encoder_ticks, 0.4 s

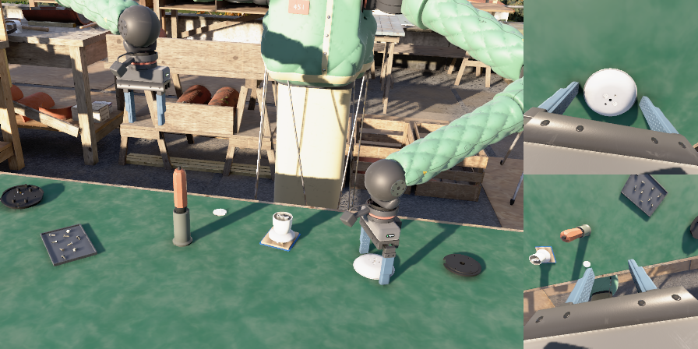R joints 95 61 -102 114 89 -81 53, 703 -323 283, 0 0 -100, 1 -100 0, 61. L joints 69 44 -96 94 72 -71 -14, 770 230 12, 0 0 -100, -93 -36 0, 110. Torso joints 759. Base. Camera 1753 144 668, -89 -16 -42, -19 98 3
3132,2739,884,3348,3058,1121,2652,61,2834,2548,958,3122,2870,1241,1885,110,759,0,0,2048

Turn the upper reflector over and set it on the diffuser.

3133,2739,884,3348,3058,1121,2652,61,2834,2548,958,3123,2870,1240,1886,70,759,0,0,2048
